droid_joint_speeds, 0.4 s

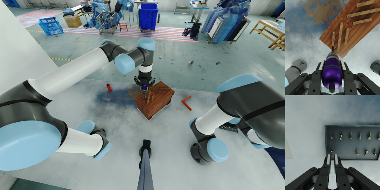R joints -68 -7 147 140 90 117, 296 -648 41, 0 1 -100, -10 -100 -1, 8. L joints 35 -7 92 84 90 35, 341 61 378, -1 1 -100, 0 -100 -1, 36. Camera -87 11 856, 60 9 -80, 15 -99 0

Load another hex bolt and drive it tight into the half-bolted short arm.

[0.00, 0.02, 0.01, 0.03, 0.00, 0.00, 0.89, 0.00, 0.00, 0.01, 0.01, 0.00, 0.00, 0.70]
